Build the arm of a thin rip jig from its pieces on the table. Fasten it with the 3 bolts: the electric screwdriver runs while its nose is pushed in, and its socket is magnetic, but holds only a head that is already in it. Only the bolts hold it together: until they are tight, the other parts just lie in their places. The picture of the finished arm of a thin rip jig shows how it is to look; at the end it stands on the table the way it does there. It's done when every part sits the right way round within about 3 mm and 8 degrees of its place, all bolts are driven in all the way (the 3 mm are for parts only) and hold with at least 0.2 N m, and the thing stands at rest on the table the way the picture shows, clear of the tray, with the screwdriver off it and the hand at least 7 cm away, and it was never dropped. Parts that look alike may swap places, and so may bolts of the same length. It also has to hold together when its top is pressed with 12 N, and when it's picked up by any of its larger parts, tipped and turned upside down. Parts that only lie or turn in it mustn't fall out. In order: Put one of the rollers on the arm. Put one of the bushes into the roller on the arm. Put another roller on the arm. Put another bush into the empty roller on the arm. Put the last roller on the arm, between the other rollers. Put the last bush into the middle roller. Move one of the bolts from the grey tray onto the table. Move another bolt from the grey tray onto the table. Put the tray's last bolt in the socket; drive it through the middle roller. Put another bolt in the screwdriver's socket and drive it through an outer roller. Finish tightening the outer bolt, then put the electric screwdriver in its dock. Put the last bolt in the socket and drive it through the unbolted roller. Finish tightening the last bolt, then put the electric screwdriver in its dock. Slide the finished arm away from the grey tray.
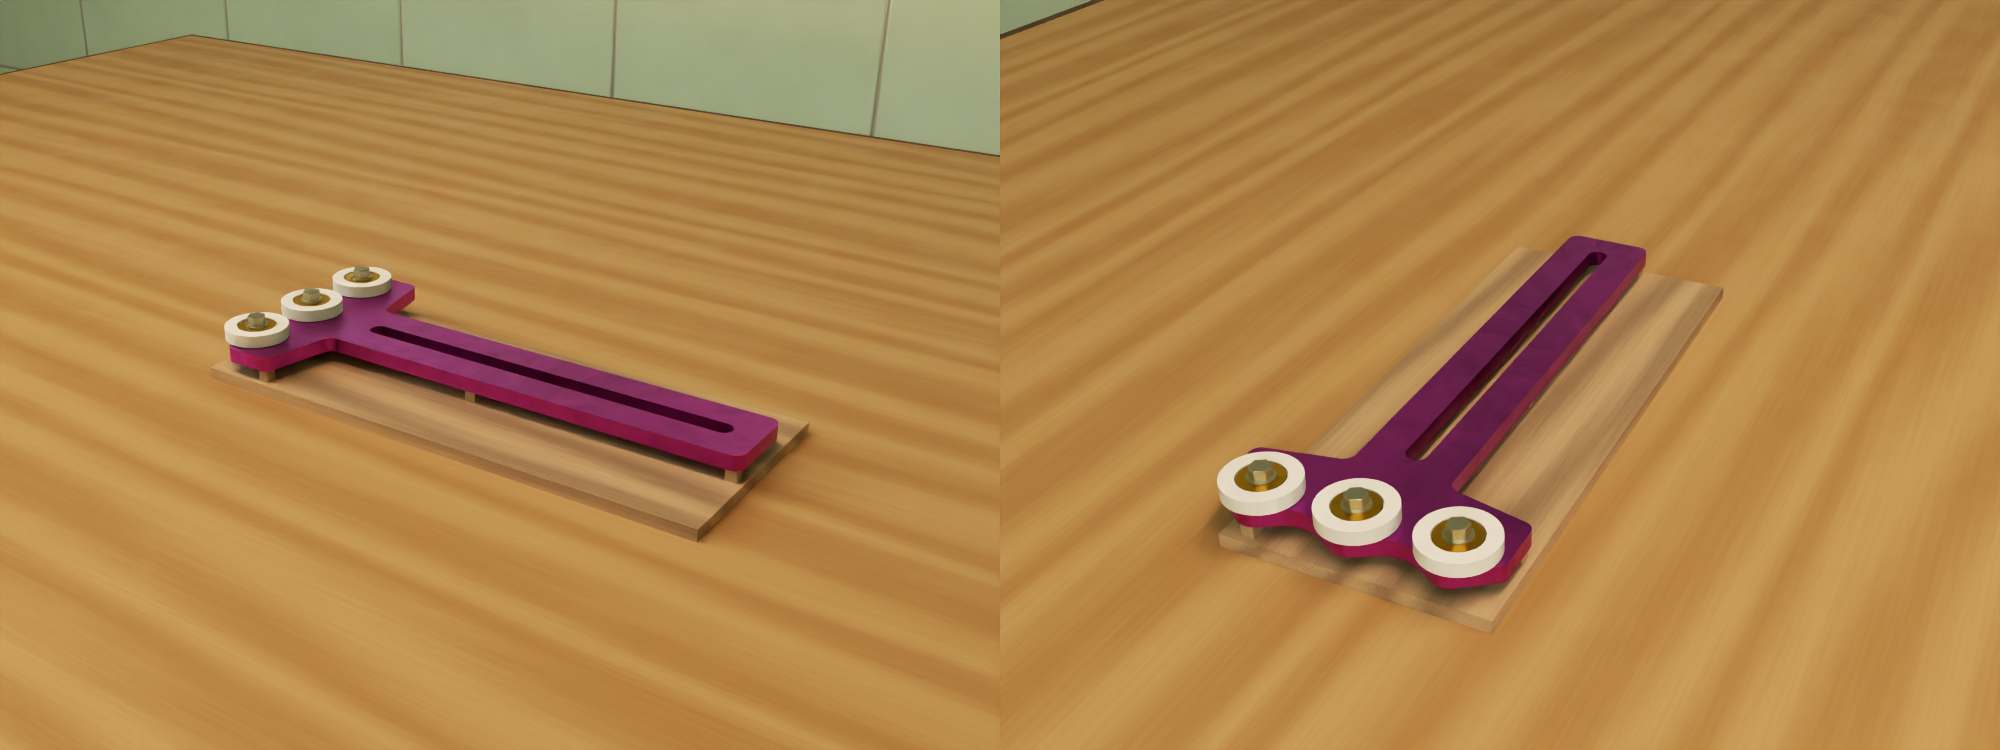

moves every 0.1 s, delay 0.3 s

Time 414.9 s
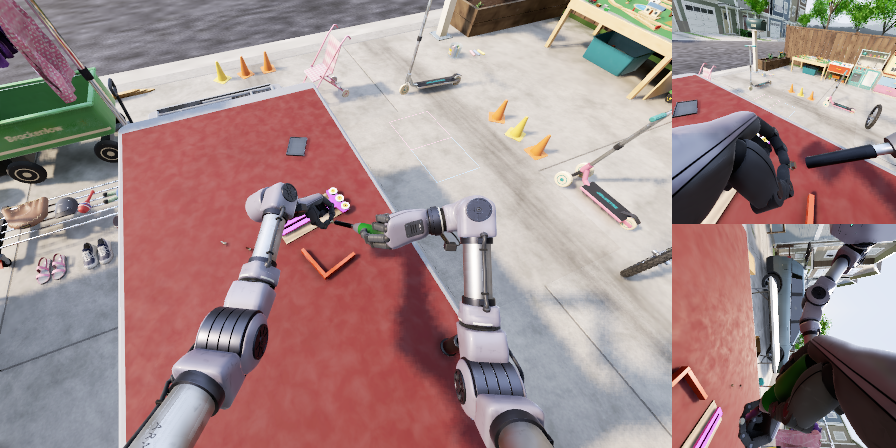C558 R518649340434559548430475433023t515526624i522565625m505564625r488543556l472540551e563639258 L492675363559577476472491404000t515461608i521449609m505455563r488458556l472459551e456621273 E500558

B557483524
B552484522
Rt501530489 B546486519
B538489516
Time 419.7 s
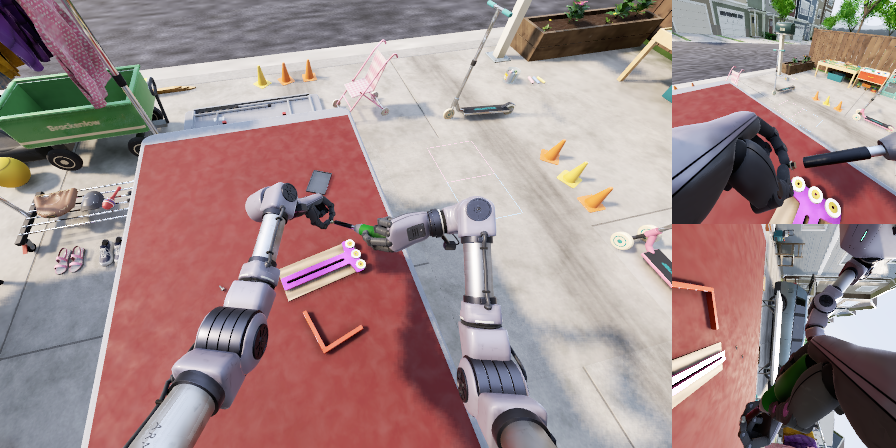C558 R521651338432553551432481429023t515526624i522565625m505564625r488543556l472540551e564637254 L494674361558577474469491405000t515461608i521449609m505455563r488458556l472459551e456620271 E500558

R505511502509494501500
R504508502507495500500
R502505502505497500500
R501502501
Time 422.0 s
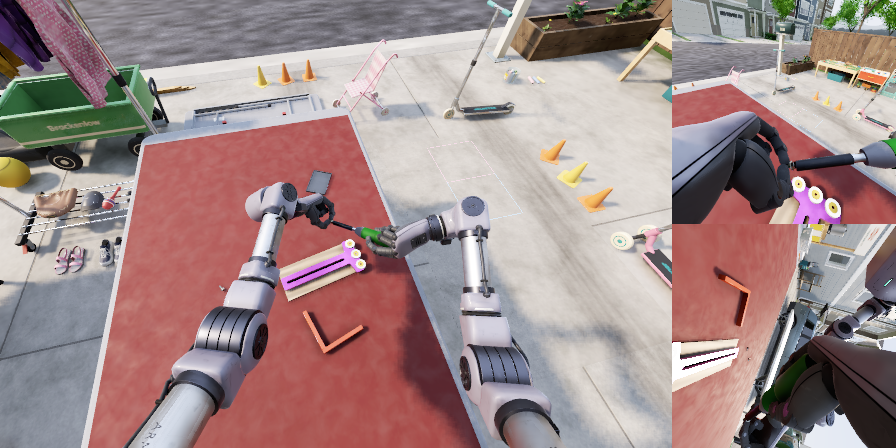C558 R523659340423539550445498417023t515526624i522565625m505564625r488543556l472540551e565634258 L494673361558577474469491405000t515461608i521449609m505455563r488458556l472459551e456620271 E500558

hold
hold
hold
hold
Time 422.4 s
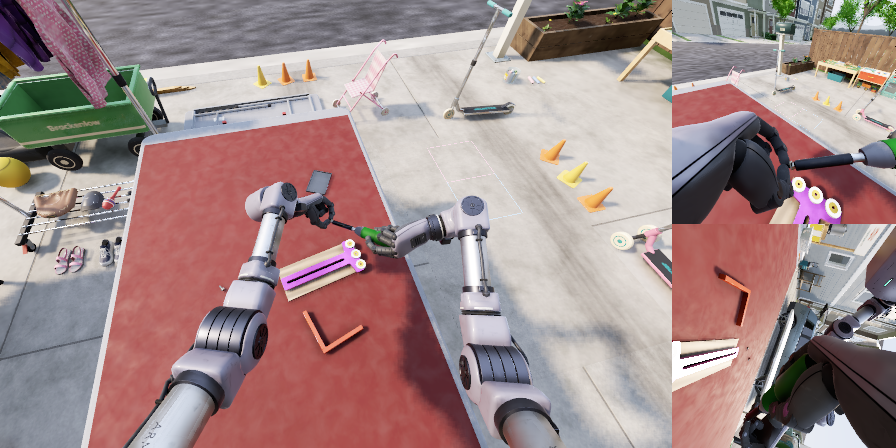C558 R523659340423539550445498417023t515526624i522565625m505564625r488543556l472540551e565634258 L494673361558577474469491405000t515461608i521449609m505455563r488458556l472459551e456620271 E500558

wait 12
R500499501
R499498501
hold
R499497501
R498497501
R498497501499501500500
R497495500497503500500
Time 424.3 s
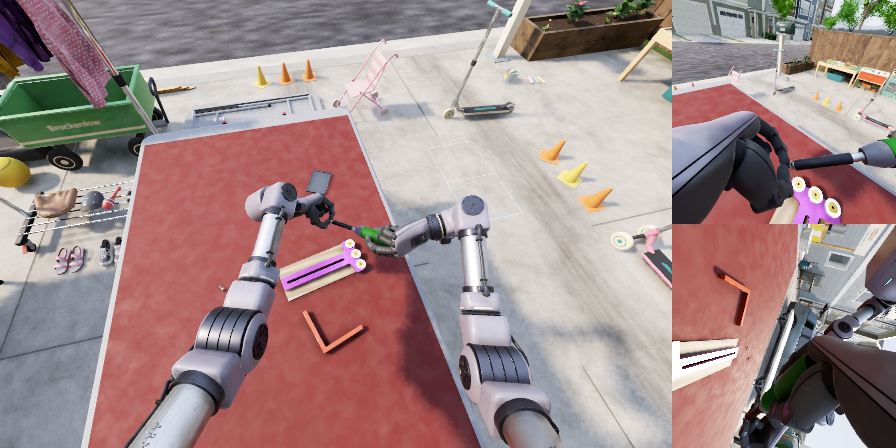C558 R523658340423539550445498417023t515526624i522565625m505564625r488543556l472540551e564634258 L494673361558577474469491405000t515461608i521449609m505455563r488458556l472459551e456620271 E500558

R494493499494506499500
R492490498490509498500
R490489498488511498500
R491490499487511499500
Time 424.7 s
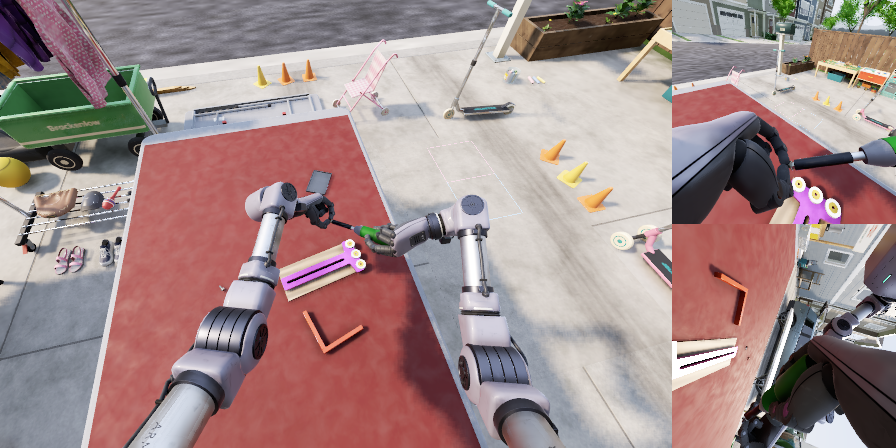C558 R522657340424541551443496418023t515526624i522565625m505564625r488543556l472540551e564634258 L494673361558577474469491405000t515461608i521449609m505455563r488458556l472459551e456620271 E500558

R492491499487511501500
R494493500487511504500
R497496499488511507500 Lt502492496
R500498500489510509500
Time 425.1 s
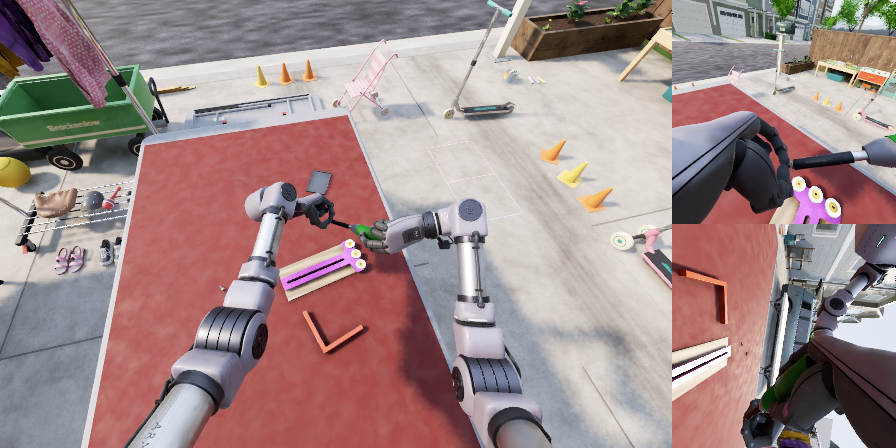C558 R519653339433552553432485429023t515526624i522565625m505564625r488543556l472540551e562638254 L494673361558577474469491405000t515461608i521449609m505455563r488458556l472459551e456620271 E500558

R501499500489510511500
R501499500489510511500 Lt502494497i499508494
R501499500489510510500 Lt502497499i500505496m500500502r500500501l500501501
R501499500489510510500 Lm500500503r500501503l500501502
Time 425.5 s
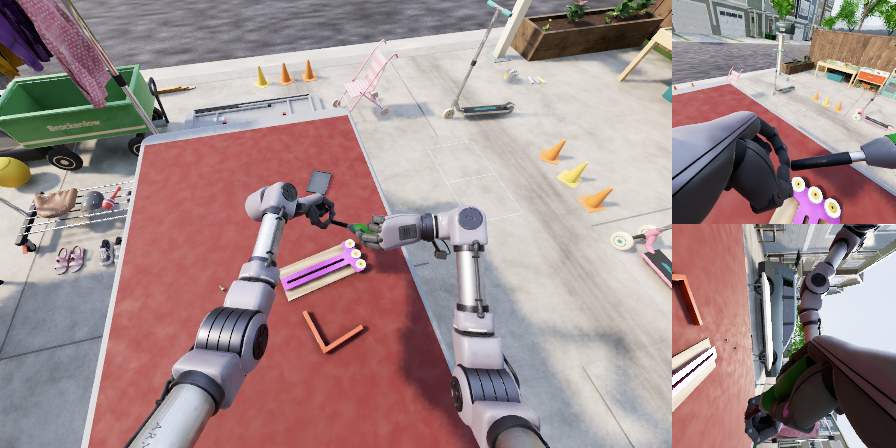C558 R517652339436556553424465445023t515526624i522565625m505564625r488543556l472540551e562640250 L494673361558577474469491405000t515461608i521449609m505455563r488458556l472459551e456620271 E500558

R501499500489510511500 Lm500501504l500501503
R501500499489510511500 Lt502496498l500501502
R501499500489510510500 Lt502495498i500507495m500500501
R500499500489510510500 Lt502494498m500500499
